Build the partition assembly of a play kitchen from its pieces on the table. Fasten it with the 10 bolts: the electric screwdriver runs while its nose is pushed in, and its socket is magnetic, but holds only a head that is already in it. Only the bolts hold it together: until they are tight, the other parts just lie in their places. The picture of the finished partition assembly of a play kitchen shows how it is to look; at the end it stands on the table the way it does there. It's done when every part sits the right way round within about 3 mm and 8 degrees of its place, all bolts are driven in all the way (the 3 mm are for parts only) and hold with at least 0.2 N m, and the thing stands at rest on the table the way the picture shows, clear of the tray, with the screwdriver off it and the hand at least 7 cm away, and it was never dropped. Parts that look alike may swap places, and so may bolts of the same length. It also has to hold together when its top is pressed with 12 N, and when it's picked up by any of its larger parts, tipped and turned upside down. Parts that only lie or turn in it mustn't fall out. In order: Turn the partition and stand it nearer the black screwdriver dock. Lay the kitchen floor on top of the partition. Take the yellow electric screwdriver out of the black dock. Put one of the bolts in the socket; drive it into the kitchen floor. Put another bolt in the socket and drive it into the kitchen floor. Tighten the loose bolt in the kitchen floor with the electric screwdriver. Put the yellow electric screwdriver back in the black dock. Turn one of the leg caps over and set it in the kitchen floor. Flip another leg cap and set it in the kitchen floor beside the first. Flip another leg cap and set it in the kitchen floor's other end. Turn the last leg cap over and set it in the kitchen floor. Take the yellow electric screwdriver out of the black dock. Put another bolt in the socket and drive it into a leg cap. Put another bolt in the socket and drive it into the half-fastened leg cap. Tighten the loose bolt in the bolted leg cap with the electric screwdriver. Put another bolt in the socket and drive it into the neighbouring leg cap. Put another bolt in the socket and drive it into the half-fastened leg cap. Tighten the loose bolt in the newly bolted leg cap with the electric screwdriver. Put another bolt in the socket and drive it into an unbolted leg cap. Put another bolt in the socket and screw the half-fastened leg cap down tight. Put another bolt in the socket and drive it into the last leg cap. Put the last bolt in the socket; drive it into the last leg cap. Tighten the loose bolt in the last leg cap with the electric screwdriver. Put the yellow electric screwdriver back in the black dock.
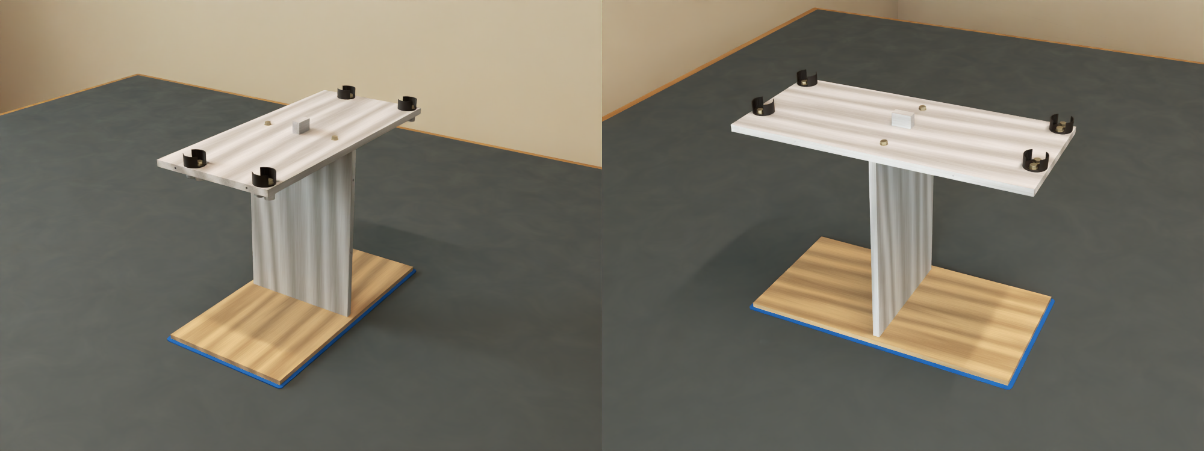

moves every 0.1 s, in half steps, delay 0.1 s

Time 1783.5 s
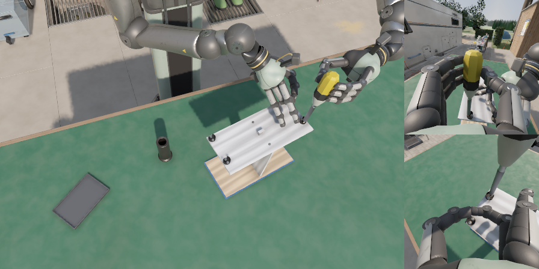C561 R567657370574561472465499406000t500492628i523591639m500504629r477589640e450652426 L575627356418499443443501582026t500524644i523480646m500480646r477480647e625600475

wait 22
L497500501
L499502502
L497502501
L497500503r500514495
L497500503
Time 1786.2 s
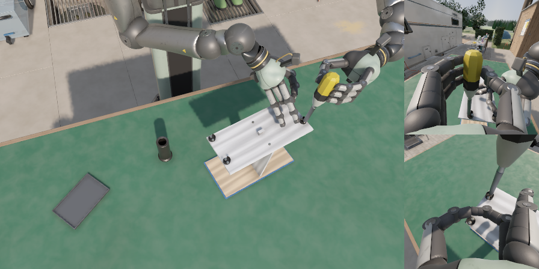C561 R567657370574561472465499406000t500492628i523591639m500504629r477589640e450652426 L576628356418499443443501582026t500524644i523480646m500480646r477480647e625600475

L497500503
hold
hold
L497498501
hold
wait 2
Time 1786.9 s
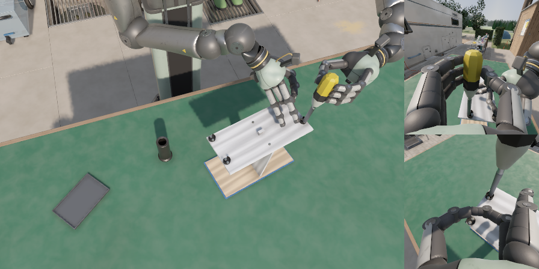C561 R567657370574561472465499406000t500492628i523591639m500504629r477589640e450652426 L576628356418499443443501582026t500524644i523480646m500480646r477480647e625600474

hold
hold
hold
hold
hold
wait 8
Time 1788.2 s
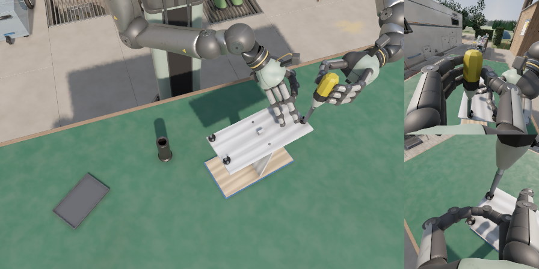C561 R567657370574561472465499406000t500492628i523591639m500504629r477589640e450652426 L576628356418499443443501582026t500524644i523480646m500480646r477480647e625600474

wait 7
Li500514494
hold
L497500501
L497506501i500514495
L495510502
L497510503r500514496
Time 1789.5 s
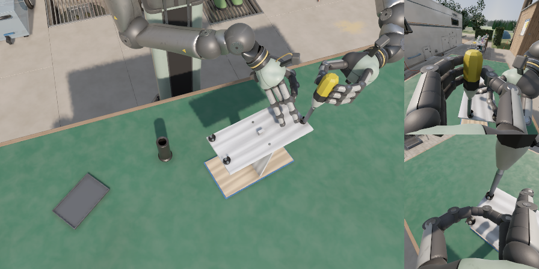C561 R567657370574561472465499406000t500492628i523591639m500504629r477589640e450652426 L576629356418499443443501582026t500524644i523480646m500480646r477480647e624601474

L497508501
hold
hold
hold
hold
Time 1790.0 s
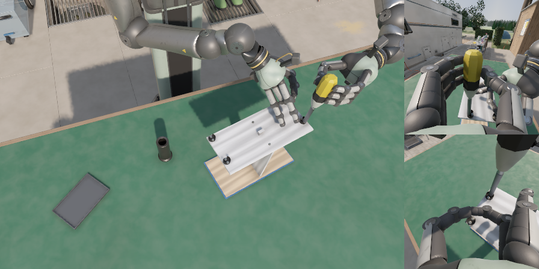C561 R567657370574561472465499406000t500492628i523591639m500504629r477589640e450652426 L575629356418499443443501582026t500524644i523480646m500480646r477480647e624601474

hold
hold
hold
hold
hold
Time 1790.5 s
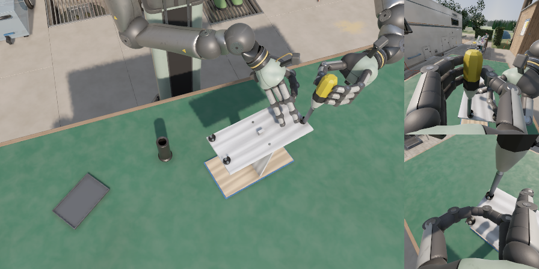C561 R567657370574561472465499406000t500492628i523591639m500504629r477589640e450652426 L575629356418499443443501582026t500524644i523480646m500480646r477480647e624601474

hold
hold
hold
hold
hold
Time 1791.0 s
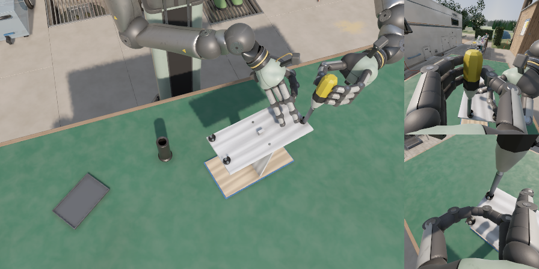C561 R567657370574561472465499406000t500492628i523591639m500504629r477589640e450652426 L575629356418499443443501582026t500524644i523480646m500480646r477480647e624601474

hold
hold
hold
hold
hold
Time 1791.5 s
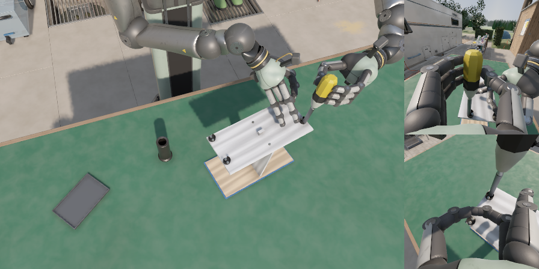C561 R567657370574561472465499406000t500492628i523591639m500504629r477589640e450652426 L575629356418499443443501582026t500524644i523480646m500480646r477480647e624601474

hold
hold
hold
hold
hold
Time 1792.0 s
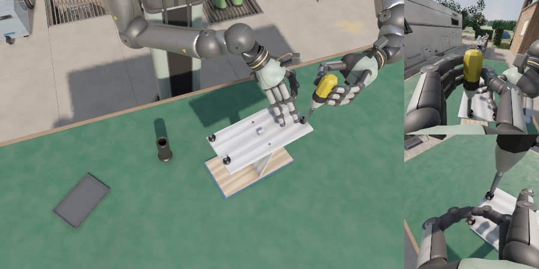C561 R567657370574561472465499406000t500492628i523591639m500504629r477589640e450652426 L575629356418499443443501582026t500524644i523480646m500480646r477480647e624601474

hold
hold
hold
L499506502
L499510502
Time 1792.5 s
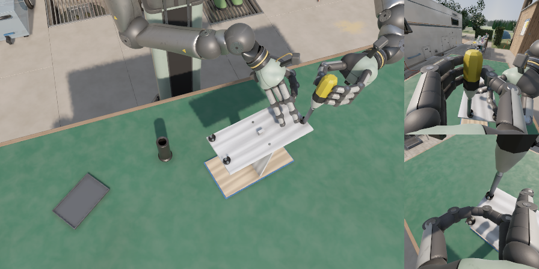C561 R567657370574561472465499406000t500492628i523591639m500504629r477589640e450652426 L575629356418499443443501582026t500524644i523480646m500480646r477480647e624601474

L497510501
hold
L497508503
hold
hold
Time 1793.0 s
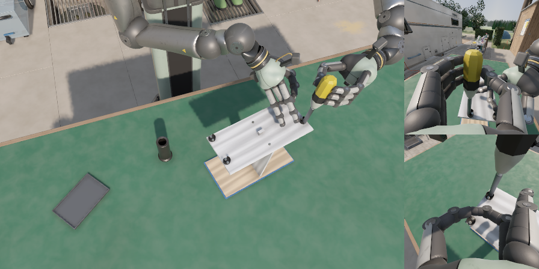C561 R567657370574561472465499406000t500492628i523591639m500504629r477589640e450652426 L575630356418499443443501582026t500524644i523480646m500480646r477480647e624601474

hold
hold
hold
hold
L499508502
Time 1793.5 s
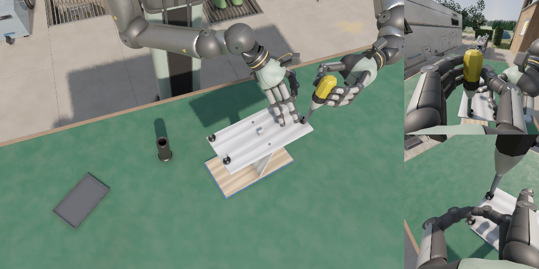C561 R567657370574561472465499406000t500492628i523591639m500504629r477589640e450652426 L575630356418499443443501582026t500524644i523480646m500480646r477480647e624601474

hold
hold
hold
hold
hold
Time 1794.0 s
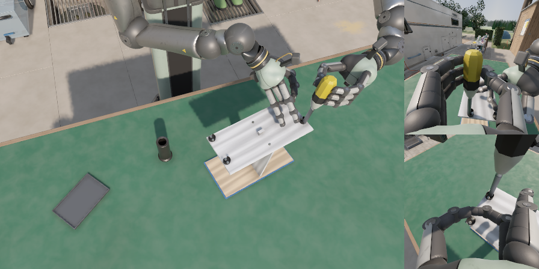C561 R567657370574561472465499406000t500492628i523591639m500504629r477589640e450652426 L576630356418499443443501582026t500524644i523480646m500480646r477480647e624601474

hold
Lt500475490i500513496m500513496
Li500511497m500510497r500511497
L497506503i500512496m500512496r500513496
Li500513496
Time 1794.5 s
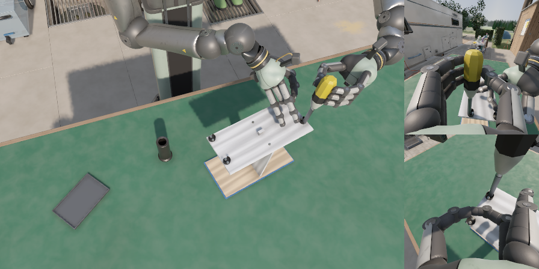C561 R567657370574561472465499406000t500492628i523591639m500504629r477589640e450652426 L576630356418499443443501582027t500524645i523480646m500480646r477480647e624601474

hold
hold
hold
L497504501
L500500496505500502500
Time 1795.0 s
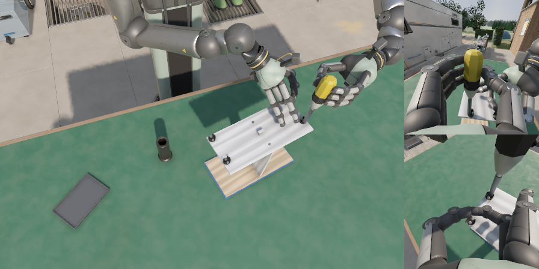C561 R567657370574561472465499406000t500492628i523591639m500504629r477589640e450652426 L576630356418499443443501582027t500524645i523480646m500480646r477480647e624601474

L506496487513500506500
L512498477521500511500
L519504467528500516500
L519508460531500518500
L519510460534500517500
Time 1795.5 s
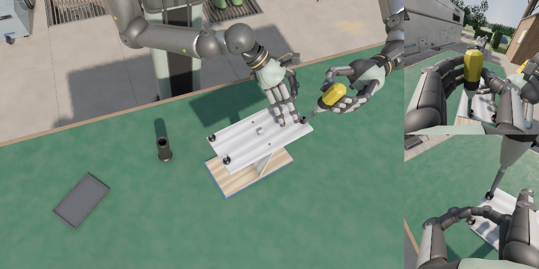C561 R567657370574561472465499406000t500492628i523591639m500504629r477589640e450652426 L579630349418500443444482581027t500524645i523480646m500480646r477480647e623603469

L518512464532500516500
L515510470527498514500
L506504481516498509500
L499494497504500502500
L488482517488500493500
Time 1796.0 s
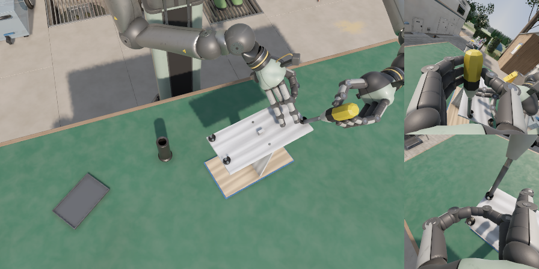C561 R568658370574561472465499406000t500492628i523591639m500504629r477589640e450652426 L584633341418503443448457574027t500524645i523480646m500480646r477480647e621604458

L479474532476500485500
L475474542470500483500
L473482547470500483500r500514495
L470486548470500485500
L472490544471500485500
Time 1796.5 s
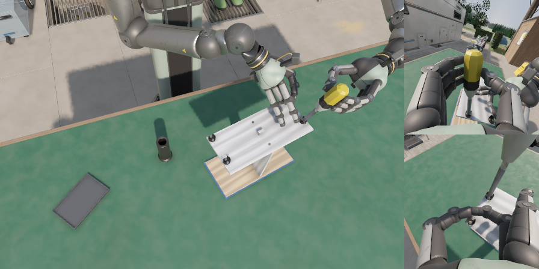C561 R567657370574561472465499406000t500492628i523591639m500504629r477589640e449652426 L578628352418501443443486581027t500524645i523480646m500480646r477480647e624602472

L478492536477500488500
L482494527482500490500
L488496517
L493498506496502498500
L497500501m500512496
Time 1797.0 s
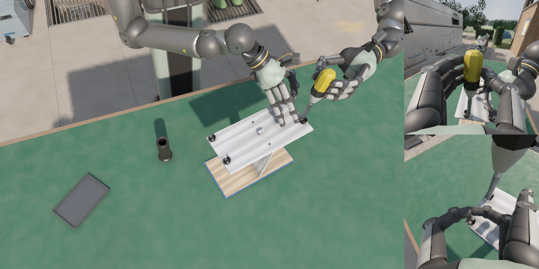C561 R567657370574561472465499406000t500492628i523591639m500504629r477589640e450652426 L574627358418499443443501582027t500524645i523480646m500480646r477480647e624601477

L497502501
L497502503
L497502503
hold
hold
